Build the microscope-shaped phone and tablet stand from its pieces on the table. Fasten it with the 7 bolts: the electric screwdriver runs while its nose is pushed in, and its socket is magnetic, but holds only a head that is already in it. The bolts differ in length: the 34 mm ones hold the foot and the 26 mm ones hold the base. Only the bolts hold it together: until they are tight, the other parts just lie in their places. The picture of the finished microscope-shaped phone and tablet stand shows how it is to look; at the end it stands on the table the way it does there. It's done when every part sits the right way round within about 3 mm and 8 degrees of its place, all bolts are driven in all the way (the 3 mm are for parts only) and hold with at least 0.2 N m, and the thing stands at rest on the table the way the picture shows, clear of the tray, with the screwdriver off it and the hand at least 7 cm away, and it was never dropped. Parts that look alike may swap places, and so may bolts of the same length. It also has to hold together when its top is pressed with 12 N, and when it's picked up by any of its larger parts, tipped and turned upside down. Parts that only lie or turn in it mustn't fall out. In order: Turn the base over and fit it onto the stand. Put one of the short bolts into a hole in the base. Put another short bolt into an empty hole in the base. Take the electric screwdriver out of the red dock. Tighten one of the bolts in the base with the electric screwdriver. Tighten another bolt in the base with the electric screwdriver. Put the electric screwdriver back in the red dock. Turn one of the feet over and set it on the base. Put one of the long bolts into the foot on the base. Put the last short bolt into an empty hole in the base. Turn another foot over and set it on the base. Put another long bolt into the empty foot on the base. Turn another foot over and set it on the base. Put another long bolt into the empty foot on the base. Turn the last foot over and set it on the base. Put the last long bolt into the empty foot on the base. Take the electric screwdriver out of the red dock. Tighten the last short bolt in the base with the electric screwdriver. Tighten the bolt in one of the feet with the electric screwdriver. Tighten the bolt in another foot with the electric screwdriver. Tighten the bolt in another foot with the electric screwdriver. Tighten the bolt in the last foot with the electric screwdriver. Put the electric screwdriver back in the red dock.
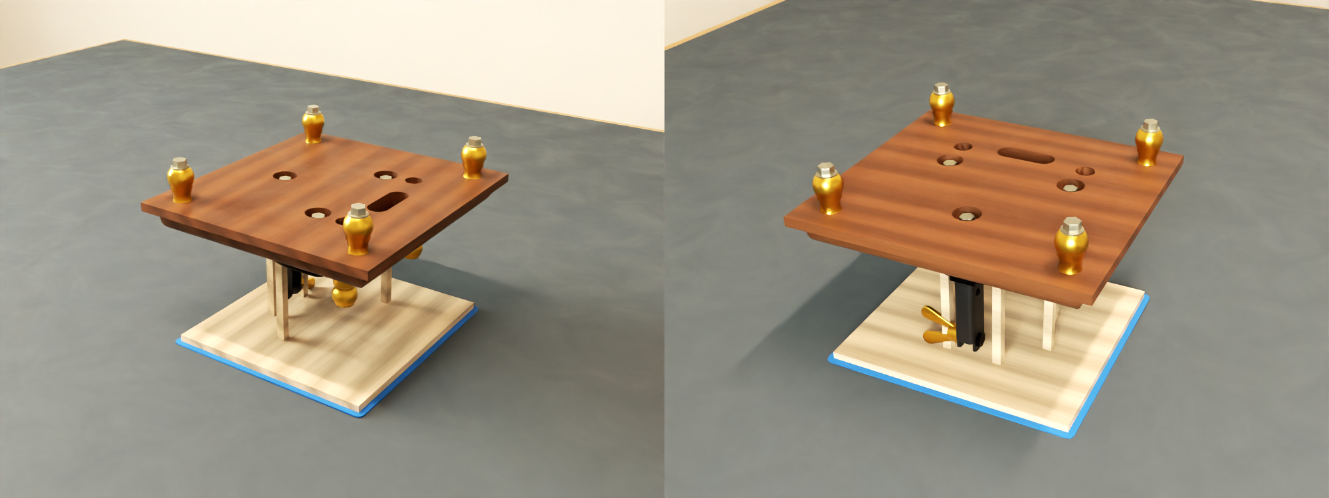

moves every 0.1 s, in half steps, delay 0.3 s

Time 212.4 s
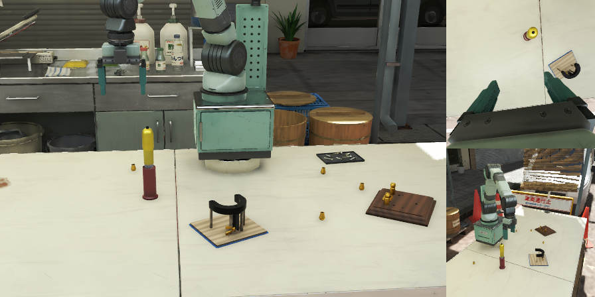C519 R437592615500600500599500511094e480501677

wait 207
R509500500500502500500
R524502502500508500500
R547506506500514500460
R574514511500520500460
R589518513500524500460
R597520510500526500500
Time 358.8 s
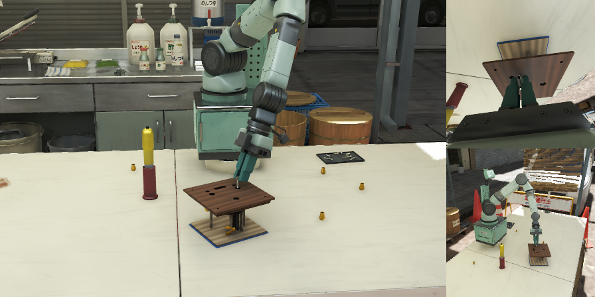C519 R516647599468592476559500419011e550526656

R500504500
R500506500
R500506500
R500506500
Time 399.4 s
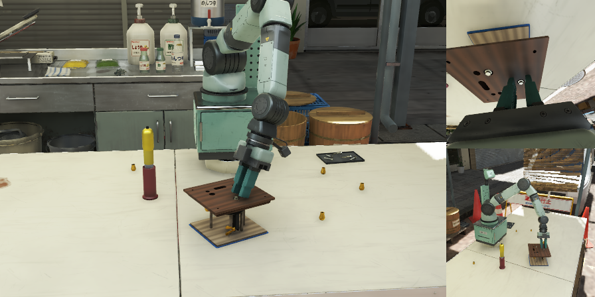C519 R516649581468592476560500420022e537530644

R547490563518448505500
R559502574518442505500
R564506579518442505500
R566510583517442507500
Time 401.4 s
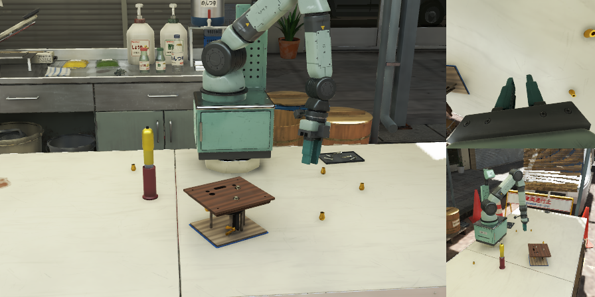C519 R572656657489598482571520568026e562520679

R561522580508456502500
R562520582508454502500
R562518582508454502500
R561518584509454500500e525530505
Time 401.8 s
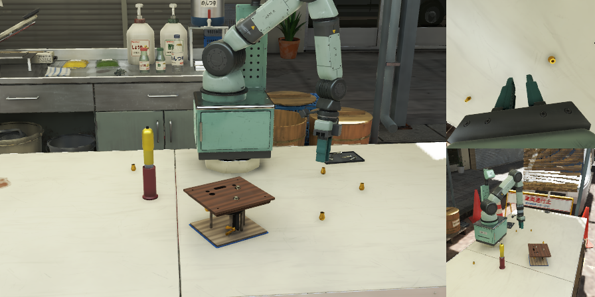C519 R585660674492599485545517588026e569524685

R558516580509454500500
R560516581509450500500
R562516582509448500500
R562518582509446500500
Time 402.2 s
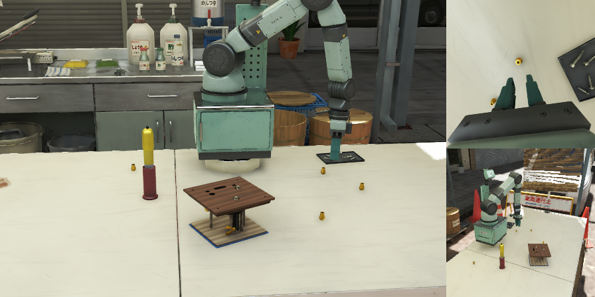C519 R598665692495599488513512598026e575530688

R560518581509446500500
R557518578508444498500
R551514569508446498500
R537510553507458499500
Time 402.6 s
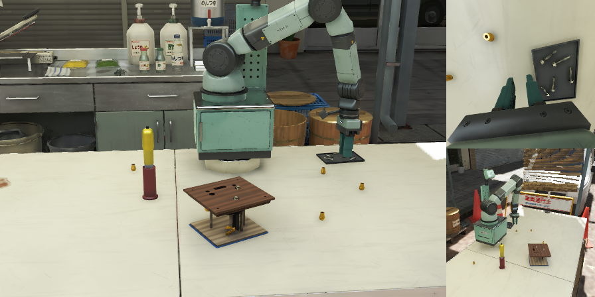C519 R611668710498600493476506597026e581538689

R526506535505470498500
R516504520503482499500
R508502511501490498500
hold
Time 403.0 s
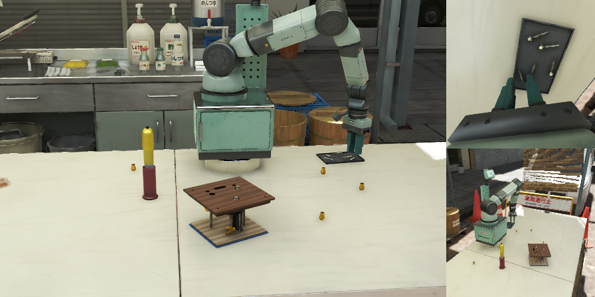C519 R621671724500600499442501581026e586548690

hold
hold
hold
hold
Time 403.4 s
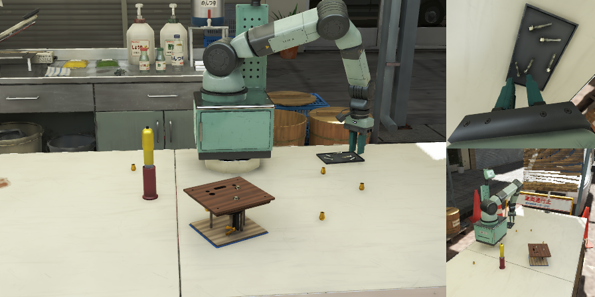C519 R623672727501600500434501575026e587550691

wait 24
R500500500500500500484
R497500496
R493502492
R487504486500498500500
R482506483
R478506478502498501500
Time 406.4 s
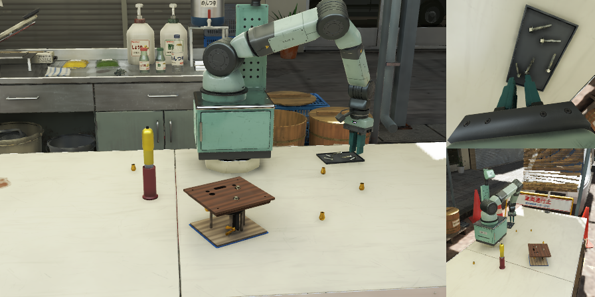C519 R623672727501600500434501575013e586549691

R478506478
R484504484500498500500
R490502490
hold
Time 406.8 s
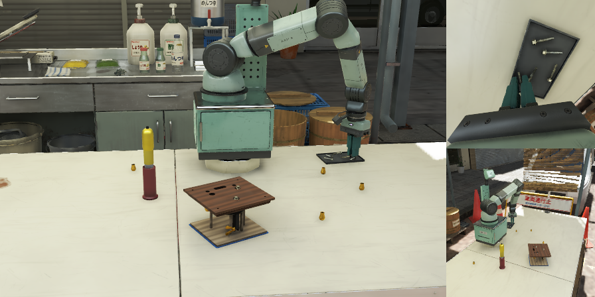C519 R619673723501600501433500575009e585548689

hold
hold
hold
hold
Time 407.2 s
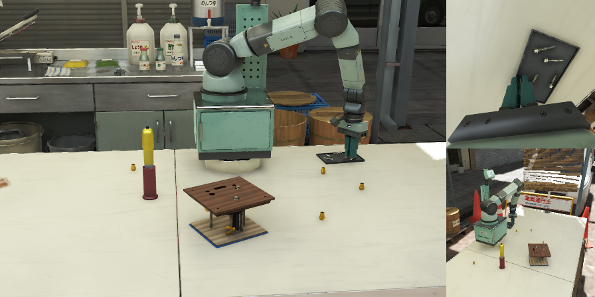C519 R617673721501600500433500574009e585547687

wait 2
R500502500
R500506500499500502500
R500510500
R500512500
R500512500
R502510501
R500508500
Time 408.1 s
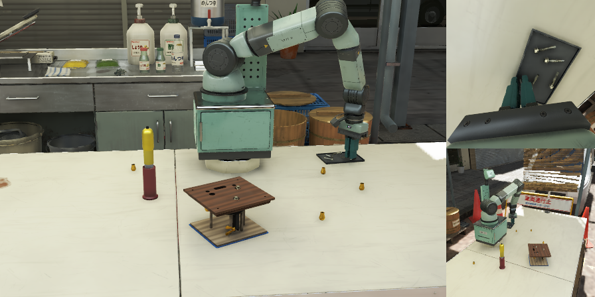C519 R617675721500600500433500574009e585548688

R500508500
R500500500
hold
hold
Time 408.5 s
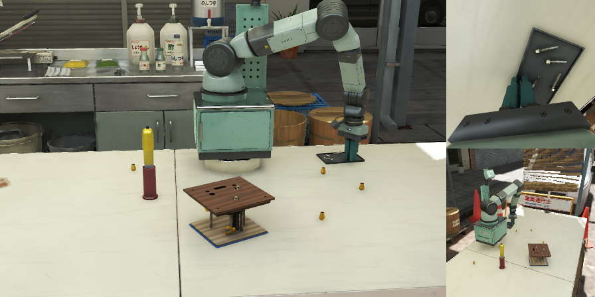C519 R617676721500600500433500574009e586550688

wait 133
R500498500
R500492500
R498484499
R497474494500504500500
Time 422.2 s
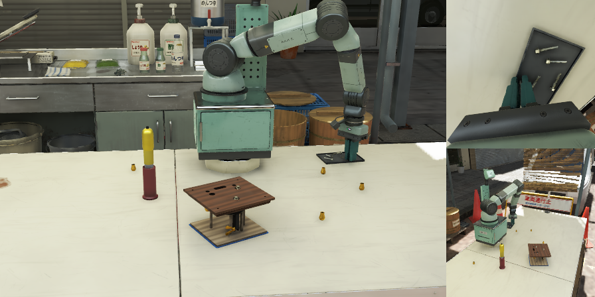C519 R617676721500600500433500574009e586550688

R497470480499514502500
R495474460496530503500
R489478441495544504540
R482482430495550504540
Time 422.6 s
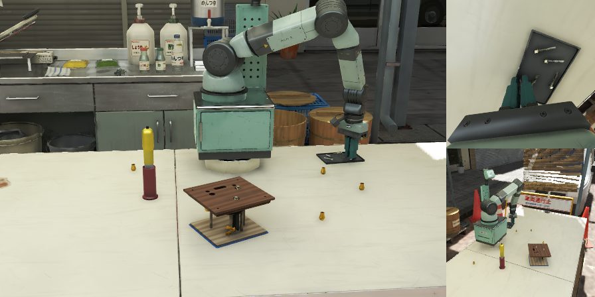C519 R617673720500600500434500575009e585547687

R477482418495556504540
R468480414495558504538
R460476411495558504500
R450474413495556504500
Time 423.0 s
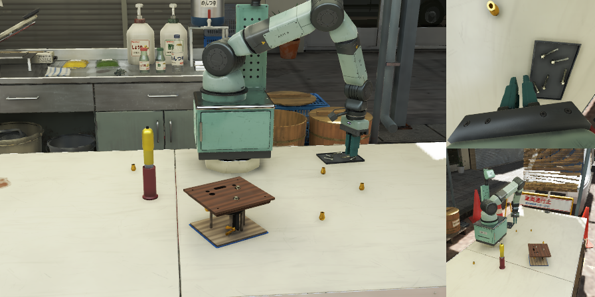C519 R615668709497600497457501590020e580541683

R442472415495556504500
R438470427495554504500
R437468433497552505500
R431464434498550503500e442460468
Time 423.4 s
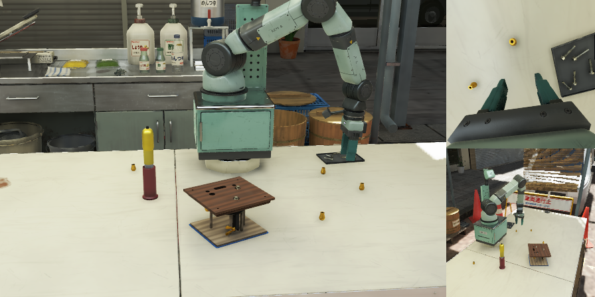C519 R607663691493600496498504600058e573534676

R426464436498550503500
R424466439496548503500
R419468439496548503500
R421470445497546501500
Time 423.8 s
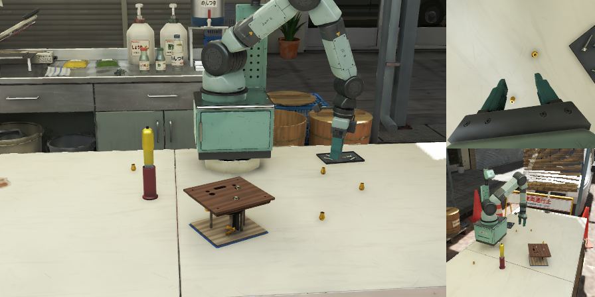C519 R593656675489599498536506593058e562526670

R421470449499546502500
R418468450499546502500
R413466451499546502500
R412466453497546501500
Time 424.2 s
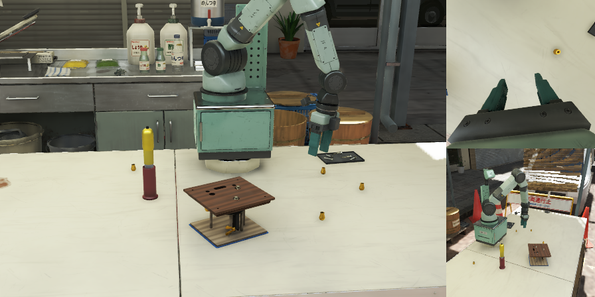C519 R576649663488599500566508575058e549517666

R413468459496546503500
R417468463496544503500
R419470469497542501500
R411470467498544499500
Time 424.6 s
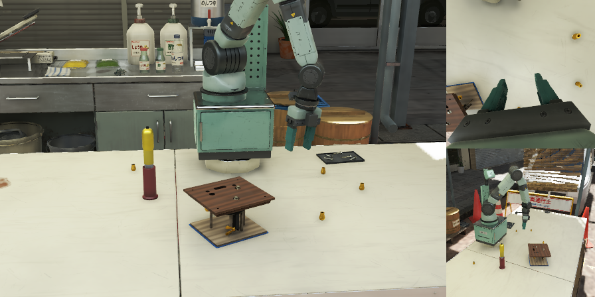C519 R559642653488599503587509549058e534510665

R410472468498544499500
R413472472497544501500
R412474474497544501500
R409476475497544501500
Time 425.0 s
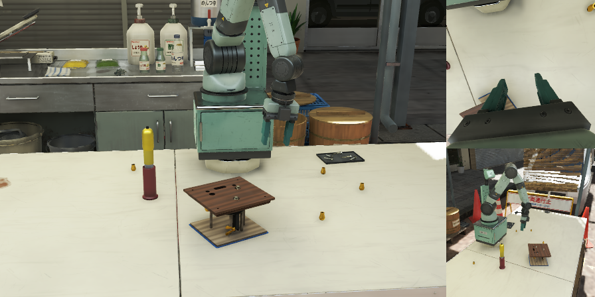C519 R540636645489599505598510518058e521504667

R403474476497546501500e446488518
R403474481498546499500
R404476483497546498500
R407480487496544500500
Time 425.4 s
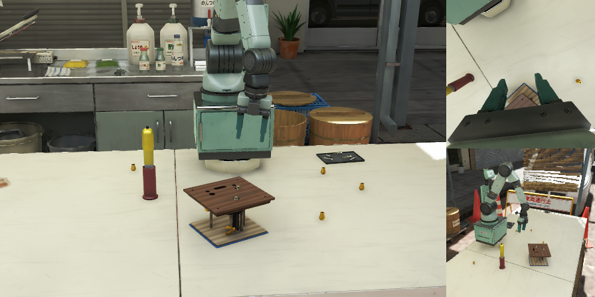C519 R521630639491599506598510485058e510501671

R403480490496544500500
R401480493496546500500
R403482494496548500500
R402486498496546500500
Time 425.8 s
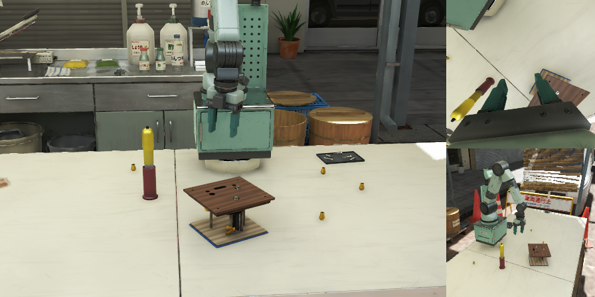C519 R501625636494600506588508453058e500498676

R404488504496544500500
R400490506494546499500
R400494511494544499500
R404496516496540500500
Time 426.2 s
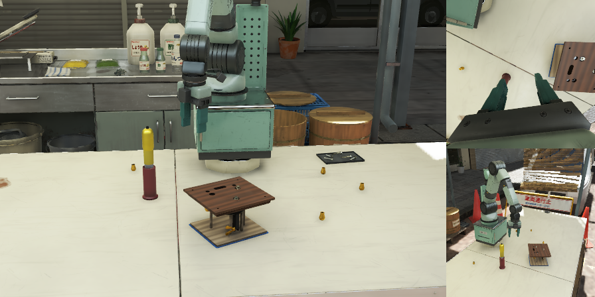C519 R480622634497600505567505426058e494498679

R420496517496532500500
R438498513497524501500
R459500507498514499500
R477502503500508500500
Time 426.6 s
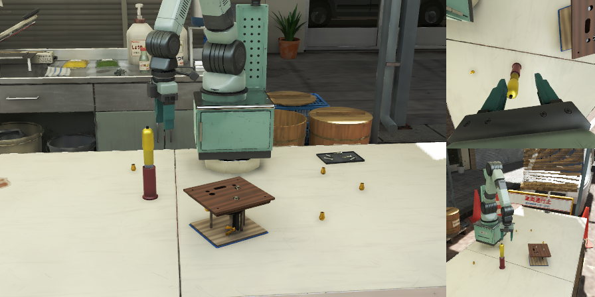C519 R459620637499600502541502409058e487498680

R489502503
R497500501
hold
hold
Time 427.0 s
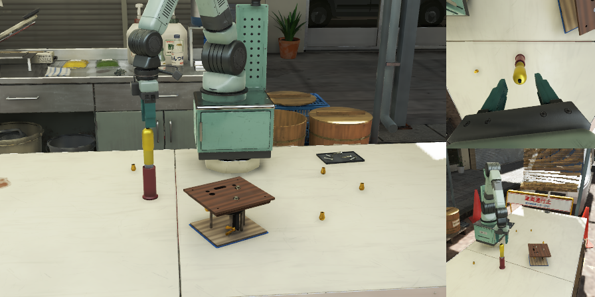C519 R450620639500600500529500404058e483499680

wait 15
R500506500
R500516500
R498534499
R497554498
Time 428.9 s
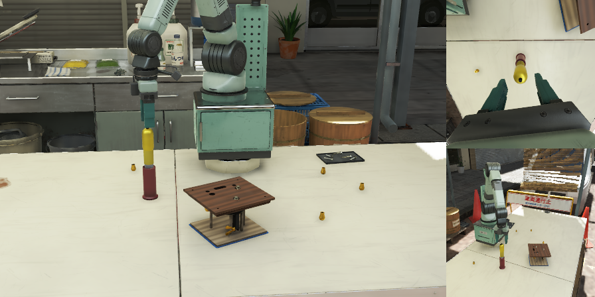C519 R449620639500600500528500404058e483499680

R496566500
R497566501
R499556502
R502542501
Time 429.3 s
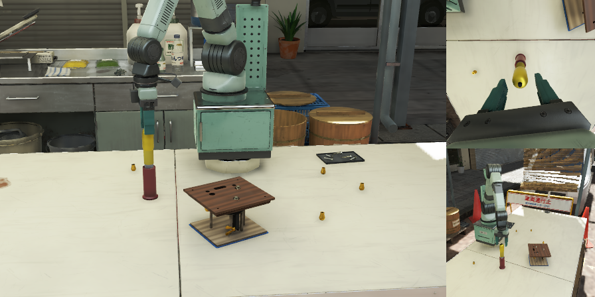C519 R449627639500600500528500404058e480502675

R502526501
hold
hold
R500500500500500500460
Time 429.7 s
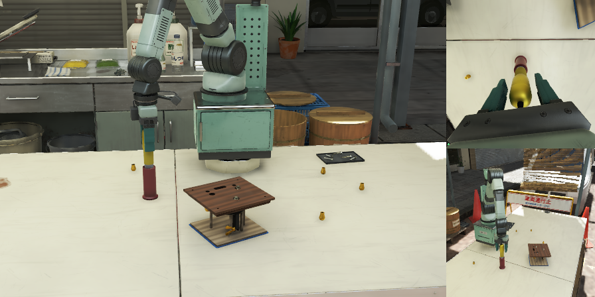C519 R449639639500600500529500404058e474508667

R500500500500500500460
R500500500500500500460
R500500500500500500460
R500500500500500500490
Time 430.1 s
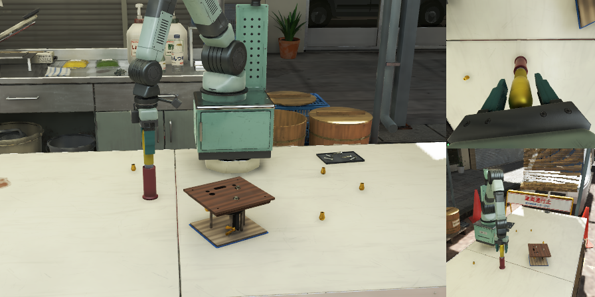C519 R449640639500600500528500404058e473509667

R500500500500500500490
R500500500500500500490
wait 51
R500498500
R500486500
R501466498
R501440498
R500420500
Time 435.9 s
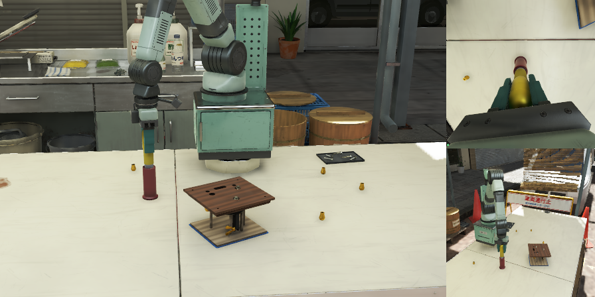C519 R449640639500600500528500404035e473509667

R500410500
R506412497
R524422486500494500500
R542440473500488500500
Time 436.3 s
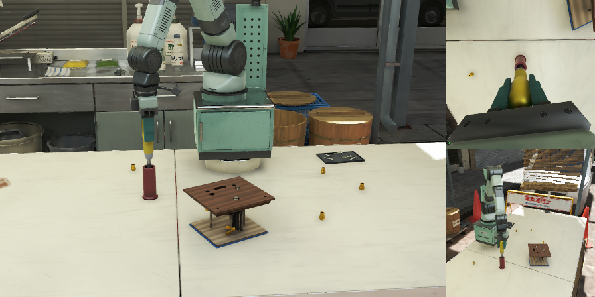C519 R449629639500600500529500404035e479503674

R561462456500484500500
R575476443500484500500
R580486442500484500500
R582490443498484499500
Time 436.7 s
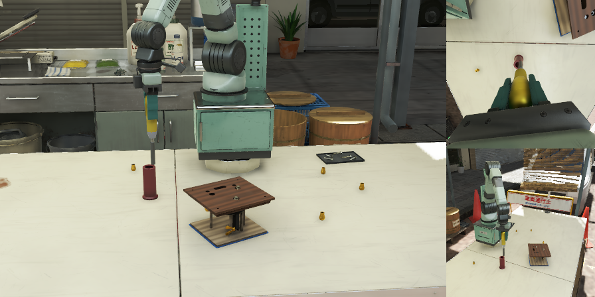C519 R453613636500600500532500405035e488497683

R583492445498484499500
R583492445500486500500
R584496444500486500500e513510473
R581500444498486499500
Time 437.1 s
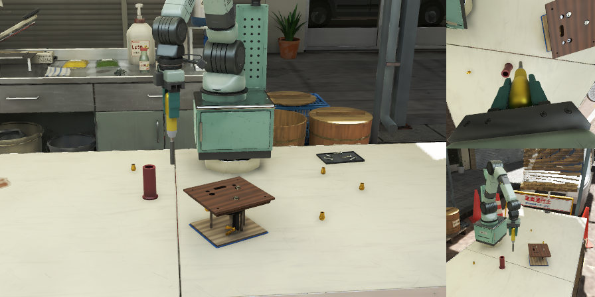C519 R470609624500600500543500410035e493497681

R585500442498486499500
R586502445500486500500
R579506448500484500500
R571508450500484500500
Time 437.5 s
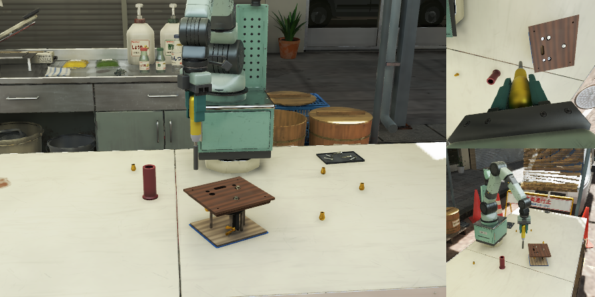C519 R488609612499600500553500415035e496499676

R555506462500486500500
R538506473498490499500
R520504484498494499500
R511500492
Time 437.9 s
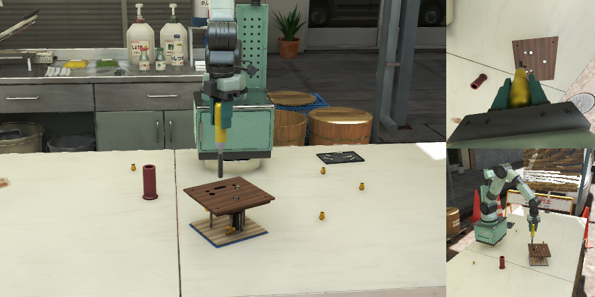C519 R505610601499600500562500421035e501503667

R505498496500498500500
hold
hold
hold
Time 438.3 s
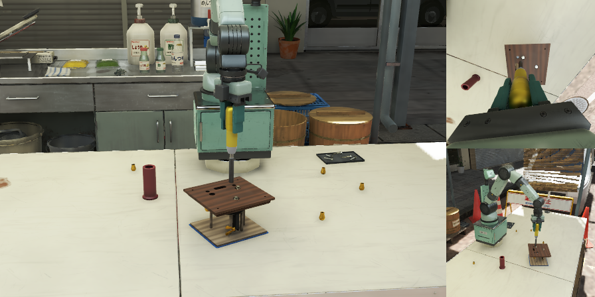C519 R510611597500600499566500425035e503505663

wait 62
R503498499
R505500498
R507502499
R509502500
